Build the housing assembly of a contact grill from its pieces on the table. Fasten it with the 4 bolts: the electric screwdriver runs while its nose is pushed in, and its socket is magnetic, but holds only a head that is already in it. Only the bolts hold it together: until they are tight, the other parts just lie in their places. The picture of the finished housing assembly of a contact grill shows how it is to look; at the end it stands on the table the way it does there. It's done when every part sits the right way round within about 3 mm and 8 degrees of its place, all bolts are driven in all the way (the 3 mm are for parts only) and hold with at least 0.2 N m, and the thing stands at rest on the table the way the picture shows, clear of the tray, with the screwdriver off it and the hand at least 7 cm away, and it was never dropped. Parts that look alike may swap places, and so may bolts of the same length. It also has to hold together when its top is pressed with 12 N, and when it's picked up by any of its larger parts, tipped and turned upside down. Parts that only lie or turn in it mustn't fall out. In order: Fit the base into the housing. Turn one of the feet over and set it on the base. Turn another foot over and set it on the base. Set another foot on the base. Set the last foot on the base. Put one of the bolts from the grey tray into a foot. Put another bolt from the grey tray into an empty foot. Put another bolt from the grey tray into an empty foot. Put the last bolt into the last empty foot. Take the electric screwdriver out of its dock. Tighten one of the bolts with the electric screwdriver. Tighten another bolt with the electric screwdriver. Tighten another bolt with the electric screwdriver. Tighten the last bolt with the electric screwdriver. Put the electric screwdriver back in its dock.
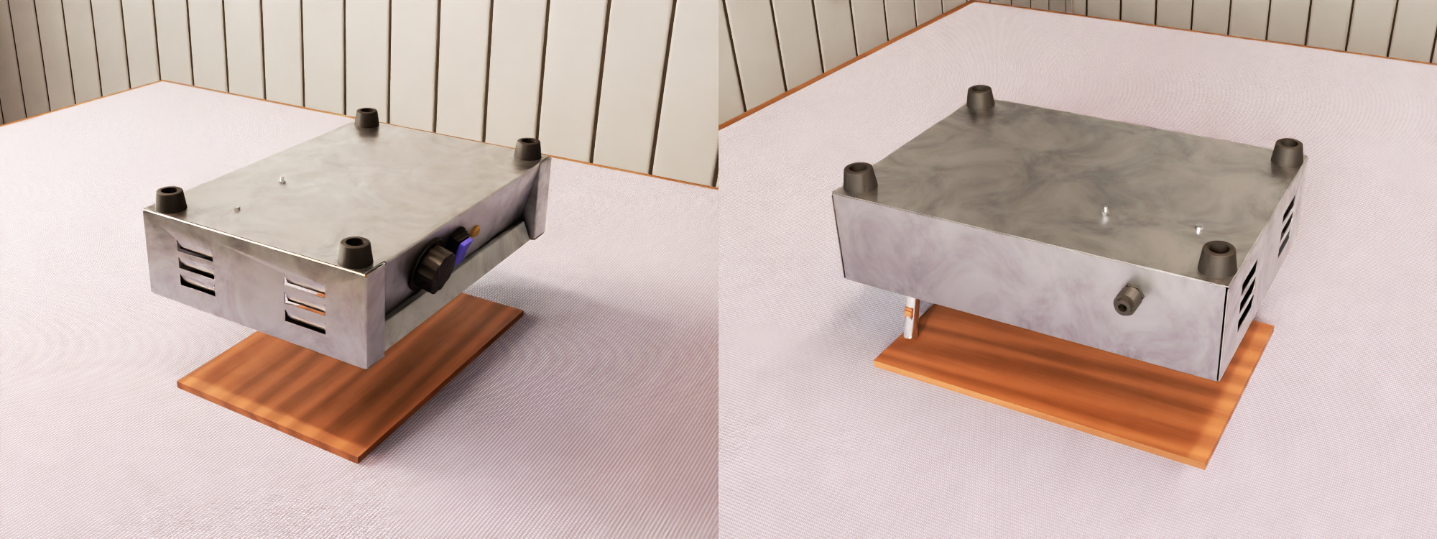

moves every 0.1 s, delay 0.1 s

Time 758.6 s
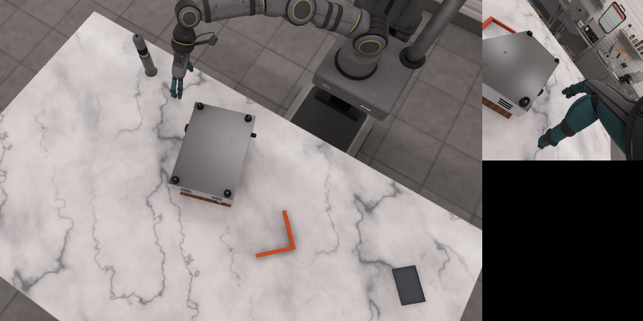C572 R457764403500600501461501408081t513490603i520588605m506589605e542728441

B488444501
B487439500
B486434500
B485431500
B485430501
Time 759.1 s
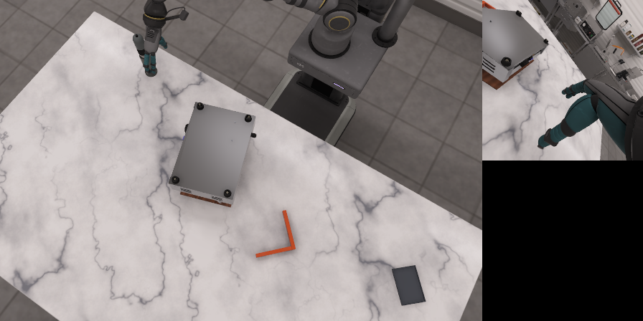C572 R434764425500600501461501408081t513490603i520588605m506589605e520728462

B485430501
B486432500
B486434500
B487438500
B488444501
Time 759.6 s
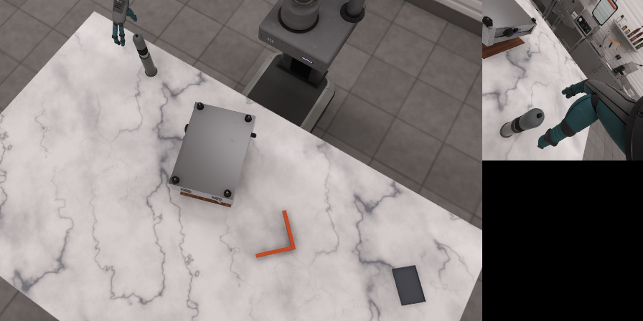C572 R409764451500600501461501408081t513490603i520588605m506589605e494728488

B489451500
B491458500
B493466500
B495476501
B497486500
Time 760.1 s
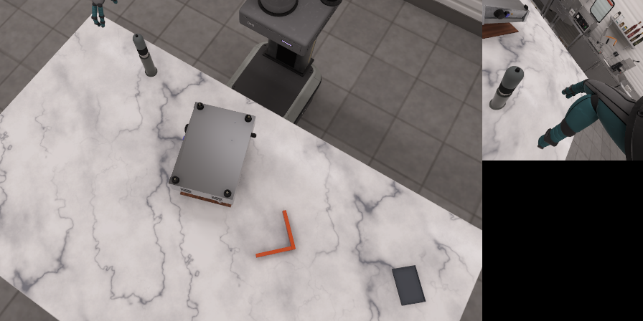C572 R392764467500600501461501408081t513490603i520588605m506589605e476728506

hold
hold
hold
hold
hold
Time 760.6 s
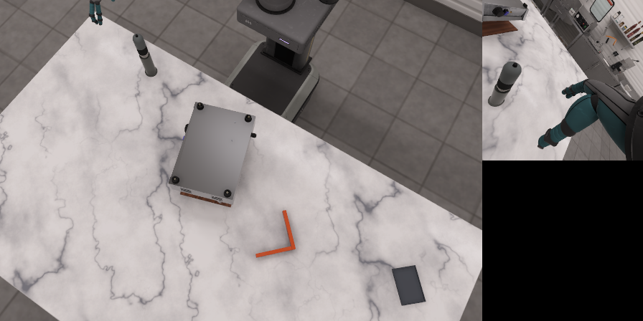C572 R391764469500600501461501408081t513490603i520588605m506589605e474728509

hold
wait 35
R501500499500500499500
R504499496499502497500
R508499491497505493500
R514498486495508489500
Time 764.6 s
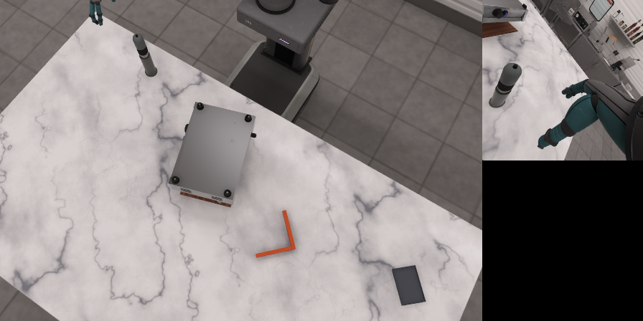C572 R392764468502600500460501408081t513490603i520588605m506589605e474728508

R519497481494511484500
R524496477493514479500
R529495474492517474500e506488497
R533494472491521469500
R536493472491524464500e509483497
